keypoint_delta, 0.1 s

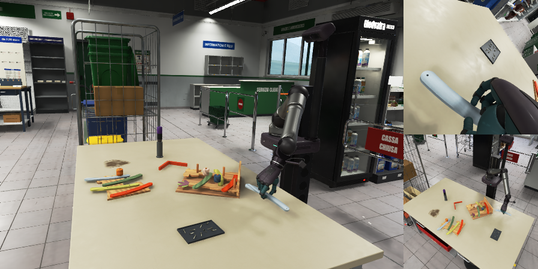R 299 520 1122, -1 99 14, -77 8 -63, 12, tips 18 28 107, 18 65 108, 6 45 63, -10 43 56, -21 42 51. Base. Camera 573, 1 22 98, 100 -3 0

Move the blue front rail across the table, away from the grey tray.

R522500562491502488506499507t500511495i501490495m500500500r500499500l500500500 B500500500
